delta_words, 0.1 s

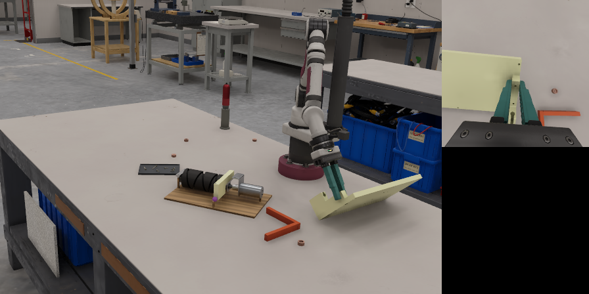R 360 589 1348, 32 82 -47, -81 -2 -59, 15. Camera 699, 1 32 95, 100 -4 0

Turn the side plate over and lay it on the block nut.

R left 8 up 6 away 12 tipnear 5 ccw 1 tipright 5 close 15
